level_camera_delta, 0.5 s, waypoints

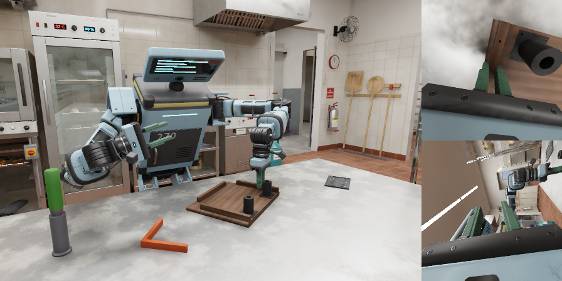R -143 125 821, 86 -26 45, 23 97 12, 36. L 200 388 1039, 0 100 0, -53 0 -85, 12. Base. Camera 421, 0 19 98, 100 1 0

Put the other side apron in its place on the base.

R500501500501500500500 L500503500500501500488 B500499500
